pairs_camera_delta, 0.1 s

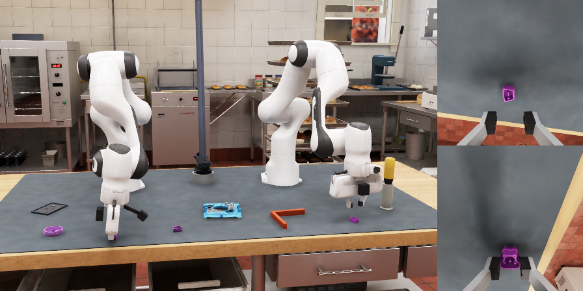R -343 282 1535, -13 98 18, 18 20 -96, 25. L 485 206 1702, 1 98 20, 93 -8 36, 34. Camera 612, 0 -98 -20

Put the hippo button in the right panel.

R: position x=+3 y=-16 z=-3 rotation rx=+0.0 ry=+0.0 rz=+0.1 grip=-25 | L: position x=+0 y=+0 z=+0
